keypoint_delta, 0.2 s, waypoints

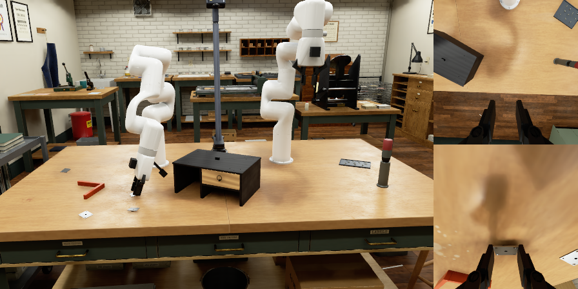R -339 551 1298, -31 94 -13, 40 1 -92, 36. L 351 117 1314, -2 100 0, 100 2 7, 32. Camera 585, 0 27 96, 100 1 0

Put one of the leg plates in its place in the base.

R509480500517500467488500533 L491511499473502507484494497
